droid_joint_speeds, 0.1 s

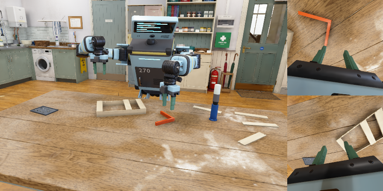R joints 130 59 -79 115 102 -105 57, 451 -291 232, 0 0 -100, 0 100 0, 56. L joints 125 18 -95 44 95 -90 161, 690 217 127, 0 0 -100, 71 70 0, 56. Torso joints 346. Base. Camera 1654 306 491, -93 -22 -31, -23 97 2

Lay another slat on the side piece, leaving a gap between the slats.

[0.00, 0.01, 0.00, 0.02, 0.01, 0.00, 0.01, 0.49, 0.01, 0.02, 0.00, 0.05, 0.00, 0.00, 0.03, 0.49, 0.000, 0.014, 0.176, 0.00]
